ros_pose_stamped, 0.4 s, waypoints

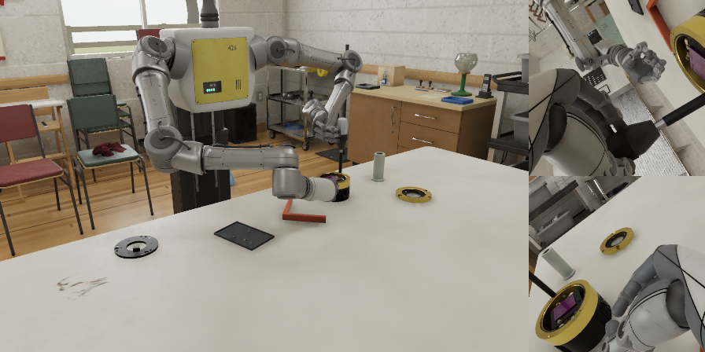R 544 101 80, -72 54 -44, 63 77 -10, 0, tips 18 40 123, 19 62 124, 7 47 80, -11 43 71. L 448 267 199, 98 18 -11, -18 98 2, 27, tips 15 -29 134, 25 -72 135, 7 -72 135, -11 -72 131. Base. Camera 1480 -739 583, -78 52 -35, 56 83 -2
right_pose: {position: {x: 0.5445, y: 0.1011, z: 0.0804}, orientation: {x: -0.311, y: -0.788, z: -0.137, w: 0.513}}
right_gripper: {position: 0.0000}
right_thumb: {thumb_x: 0.0178, thumb_y: 0.0397, thumb_z: 0.1228}
right_index: {index_x: 0.0188, index_y: 0.0621, index_z: 0.1238}
right_middle: {middle_x: 0.0069, middle_y: 0.0467, middle_z: 0.0799}
right_ring: {ring_x: -0.0106, ring_y: 0.0432, ring_z: 0.0710}
left_pose: {position: {x: 0.4478, y: 0.2672, z: 0.1994}, orientation: {x: -0.061, y: 0.744, z: 0.064, w: 0.663}}
left_gripper: {position: 0.0271}
left_thumb: {thumb_x: 0.0150, thumb_y: -0.0290, thumb_z: 0.1340}
left_index: {index_x: 0.0248, index_y: -0.0722, index_z: 0.1351}
left_middle: {middle_x: 0.0066, middle_y: -0.0725, middle_z: 0.1346}
left_ring: {ring_x: -0.0113, ring_y: -0.0720, ring_z: 0.1314}
base: {forward: 0.0000, left: 0.0000, turn_left: 0.000}

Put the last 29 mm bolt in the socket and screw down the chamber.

right_pose: {position: {x: 0.5444, y: 0.1012, z: 0.0803}, orientation: {x: -0.311, y: -0.788, z: -0.137, w: 0.513}}
right_thumb: {thumb_x: 0.0177, thumb_y: 0.0400, thumb_z: 0.1227}
right_index: {index_x: 0.0185, index_y: 0.0613, index_z: 0.1237}
right_middle: {middle_x: 0.0069, middle_y: 0.0465, middle_z: 0.0799}
right_ring: {ring_x: -0.0106, ring_y: 0.0432, ring_z: 0.0711}
left_pose: {position: {x: 0.4469, y: 0.2686, z: 0.1960}, orientation: {x: -0.061, y: 0.746, z: 0.065, w: 0.660}}
left_gripper: {position: 0.0125}
left_thumb: {thumb_x: 0.0100, thumb_y: -0.0590, thumb_z: 0.1230}
left_index: {index_x: 0.0233, index_y: -0.0560, index_z: 0.1298}
left_middle: {middle_x: 0.0063, middle_y: -0.0650, middle_z: 0.1319}
left_ring: {ring_x: -0.0110, ring_y: -0.0678, ring_z: 0.1302}
base: {forward: 0.0000, left: 0.0002, turn_left: 0.000}
